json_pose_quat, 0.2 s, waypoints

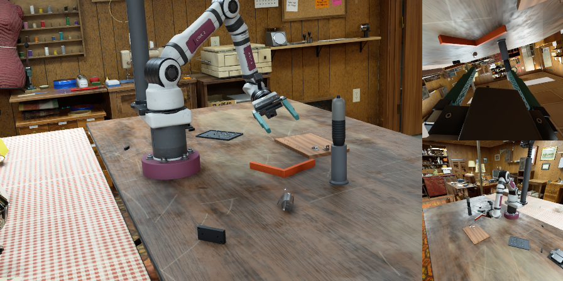R 316 -93 121, -6 -95 -30, 92 -17 34, 79. Camera -315 -1402 450, 29 92 -25, 95 -32 -7
{"arm": {"position": [0.316, -0.093, 0.121], "rotation": [0.477, 0.679, 0.435, -0.349], "gripper": 0.079}}

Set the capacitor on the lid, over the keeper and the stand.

{"arm": {"position": [0.284, -0.103, 0.131], "rotation": [0.441, 0.753, 0.306, -0.380]}}
